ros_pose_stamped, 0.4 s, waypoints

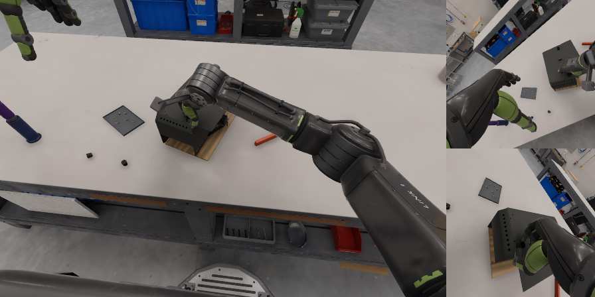R 526 157 150, 3 2 -100, 81 58 3, 6, tips 18 32 107, 18 60 109, 6 45 63, -10 43 56, -22 42 51. L 416 323 440, 0 0 -100, -100 0 0, 96, tips 15 12 123, 21 -106 124, 4 -106 125, -13 -107 122, -28 -104 102. Base. Head 6 53. Camera 96 11 596, 60 6 -80, 11 -99 0
right_pose: {position: {x: 0.5260, y: 0.1573, z: 0.1497}, orientation: {x: 0.457, y: 0.889, z: 0.015, w: 0.008}}
right_gripper: {position: 0.0057}
right_thumb: {thumb_x: 0.0178, thumb_y: 0.0318, thumb_z: 0.1069}
right_index: {index_x: 0.0184, index_y: 0.0600, index_z: 0.1089}
right_middle: {middle_x: 0.0064, middle_y: 0.0452, middle_z: 0.0627}
right_ring: {ring_x: -0.0102, ring_y: 0.0432, ring_z: 0.0561}
right_little: {little_x: -0.0218, little_y: 0.0419, little_z: 0.0510}
left_pose: {position: {x: 0.4162, y: 0.3234, z: 0.4399}, orientation: {x: 0.706, y: -0.708, z: 0.001, w: 0.000}}
left_gripper: {position: 0.0960}
left_thumb: {thumb_x: 0.0151, thumb_y: 0.0120, thumb_z: 0.1231}
left_index: {index_x: 0.0211, index_y: -0.1056, index_z: 0.1242}
left_middle: {middle_x: 0.0039, middle_y: -0.1062, middle_z: 0.1253}
left_ring: {ring_x: -0.0126, ring_y: -0.1069, ring_z: 0.1215}
left_little: {little_x: -0.0281, little_y: -0.1044, little_z: 0.1022}
base: {forward: 0.0000, left: 0.0000, turn_left: 0.000}
head: {pan: 0.107, tilt: 0.922}

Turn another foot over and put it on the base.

right_pose: {position: {x: 0.5260, y: 0.1574, z: 0.1499}, orientation: {x: 0.458, y: 0.889, z: 0.016, w: 0.008}}
right_gripper: {position: 0.0158}
right_thumb: {thumb_x: 0.0174, thumb_y: 0.0258, thumb_z: 0.1063}
right_index: {index_x: 0.0178, index_y: 0.0676, index_z: 0.1075}
right_middle: {middle_x: 0.0064, middle_y: 0.0442, middle_z: 0.0686}
right_ring: {ring_x: -0.0102, ring_y: 0.0420, ring_z: 0.0604}
right_little: {little_x: -0.0209, little_y: 0.0397, little_z: 0.0552}
left_pose: {position: {x: 0.4163, y: 0.3232, z: 0.4399}, orientation: {x: 0.706, y: -0.708, z: 0.001, w: 0.000}}
base: {forward: 0.0002, left: 0.0003, turn_left: 0.000}
